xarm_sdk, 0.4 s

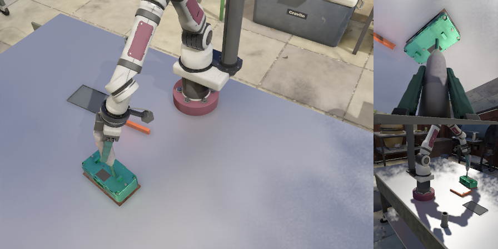R 443 -27 185, 20 -27 -94, 80 60 0, 37. Camera 783 442 936, -54 -34 -77, -52 86 -1
arm.set_servo_cartesian([443.3, -27.2, 185.4, -179.8, 19.6, 126.8])
arm.set_gripper_position(396)

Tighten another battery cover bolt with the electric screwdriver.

arm.set_servo_cartesian([442.4, -27.8, 181.3, -180.0, 19.5, 126.6])
arm.set_gripper_position(293)
